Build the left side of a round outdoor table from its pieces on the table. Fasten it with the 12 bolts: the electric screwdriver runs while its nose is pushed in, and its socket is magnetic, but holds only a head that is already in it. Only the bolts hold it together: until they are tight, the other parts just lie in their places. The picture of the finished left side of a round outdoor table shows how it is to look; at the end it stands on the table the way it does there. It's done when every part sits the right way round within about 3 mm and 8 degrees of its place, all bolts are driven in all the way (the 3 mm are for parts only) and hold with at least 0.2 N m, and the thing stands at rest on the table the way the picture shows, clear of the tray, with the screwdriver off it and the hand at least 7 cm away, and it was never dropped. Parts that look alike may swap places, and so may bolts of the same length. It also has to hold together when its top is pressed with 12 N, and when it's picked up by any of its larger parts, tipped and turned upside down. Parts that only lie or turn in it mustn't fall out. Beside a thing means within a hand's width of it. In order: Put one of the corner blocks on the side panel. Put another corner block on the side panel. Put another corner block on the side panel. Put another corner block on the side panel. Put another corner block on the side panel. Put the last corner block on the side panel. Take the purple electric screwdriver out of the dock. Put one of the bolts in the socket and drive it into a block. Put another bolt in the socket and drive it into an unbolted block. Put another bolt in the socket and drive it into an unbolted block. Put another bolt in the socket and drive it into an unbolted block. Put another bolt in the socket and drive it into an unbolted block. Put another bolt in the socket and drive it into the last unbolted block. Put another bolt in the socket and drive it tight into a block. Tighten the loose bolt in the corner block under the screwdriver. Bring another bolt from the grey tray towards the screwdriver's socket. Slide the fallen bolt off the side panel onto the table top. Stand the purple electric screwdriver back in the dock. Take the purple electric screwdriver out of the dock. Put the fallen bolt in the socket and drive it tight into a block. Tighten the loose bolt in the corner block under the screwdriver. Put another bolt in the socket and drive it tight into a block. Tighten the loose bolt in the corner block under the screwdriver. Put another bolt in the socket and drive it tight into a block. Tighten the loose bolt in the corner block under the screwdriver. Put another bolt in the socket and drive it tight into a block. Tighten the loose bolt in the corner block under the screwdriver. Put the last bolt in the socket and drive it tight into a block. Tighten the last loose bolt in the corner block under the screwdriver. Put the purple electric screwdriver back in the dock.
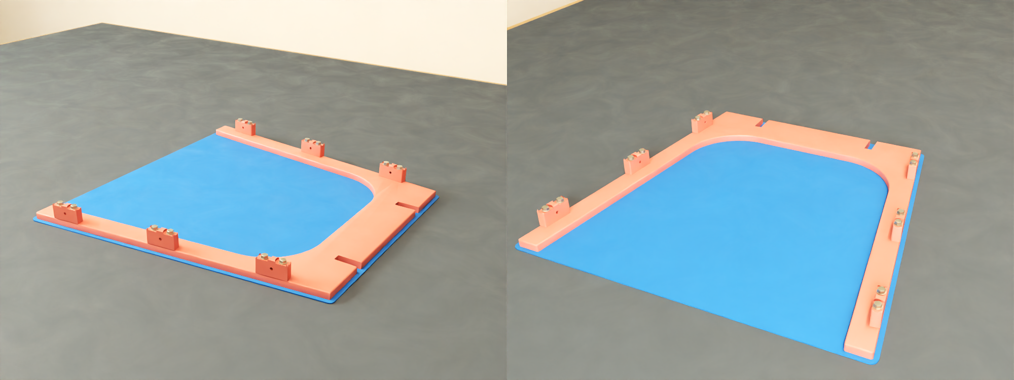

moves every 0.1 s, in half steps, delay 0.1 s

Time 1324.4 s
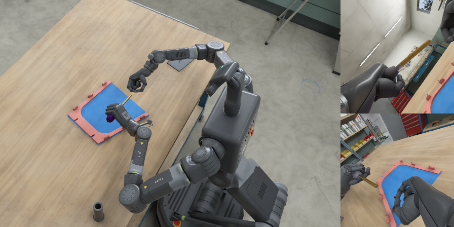C553 R503881557504549413403523508000t518541604i520554606m507545562r490543556l478542551e603853614 L471869520420547537525582449000t535438604i519465571m505466571r491470567l479471565e508867410

L514472514475494503500
L519462518463492504500
L525458520457490506500e464456563
L528452523451488506500
